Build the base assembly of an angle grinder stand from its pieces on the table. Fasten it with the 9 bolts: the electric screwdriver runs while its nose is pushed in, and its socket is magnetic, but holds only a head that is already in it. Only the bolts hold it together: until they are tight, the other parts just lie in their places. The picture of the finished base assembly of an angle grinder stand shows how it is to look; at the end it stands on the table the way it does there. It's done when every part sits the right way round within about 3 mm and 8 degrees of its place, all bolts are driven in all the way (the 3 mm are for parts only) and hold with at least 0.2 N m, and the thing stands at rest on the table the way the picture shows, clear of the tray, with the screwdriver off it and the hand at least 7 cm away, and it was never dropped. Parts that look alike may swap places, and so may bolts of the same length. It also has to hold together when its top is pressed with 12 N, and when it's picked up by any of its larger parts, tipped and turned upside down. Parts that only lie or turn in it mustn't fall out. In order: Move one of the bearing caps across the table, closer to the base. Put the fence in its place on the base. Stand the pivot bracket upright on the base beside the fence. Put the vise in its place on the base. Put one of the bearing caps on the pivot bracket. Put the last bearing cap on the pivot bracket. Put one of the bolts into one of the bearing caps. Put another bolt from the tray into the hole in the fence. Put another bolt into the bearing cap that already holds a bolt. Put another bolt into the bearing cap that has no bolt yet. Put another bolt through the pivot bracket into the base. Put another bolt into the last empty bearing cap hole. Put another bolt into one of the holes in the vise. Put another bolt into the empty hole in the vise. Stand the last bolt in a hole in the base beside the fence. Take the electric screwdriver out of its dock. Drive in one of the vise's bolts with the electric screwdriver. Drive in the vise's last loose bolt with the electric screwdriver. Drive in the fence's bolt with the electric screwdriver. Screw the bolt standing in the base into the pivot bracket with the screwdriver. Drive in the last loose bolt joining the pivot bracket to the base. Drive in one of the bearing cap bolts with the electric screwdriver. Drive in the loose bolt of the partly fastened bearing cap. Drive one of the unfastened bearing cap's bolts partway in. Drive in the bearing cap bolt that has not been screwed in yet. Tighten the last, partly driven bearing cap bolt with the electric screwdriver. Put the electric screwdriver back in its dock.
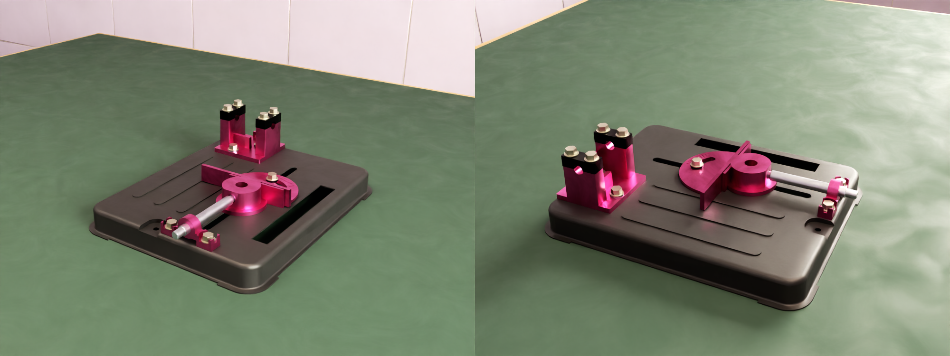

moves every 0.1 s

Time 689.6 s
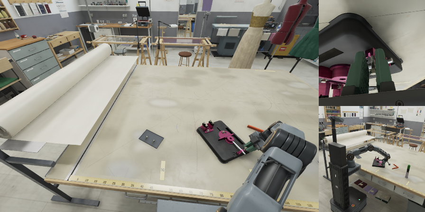C539 R634672356458591501497500400013e599587305

hold
hold
R499500500
hold
hold
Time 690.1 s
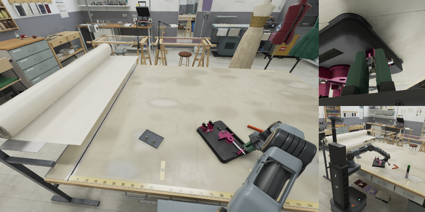C539 R633673356459591501497500400013e599587305

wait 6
R500500499
R500501499
R501501499
R501501500
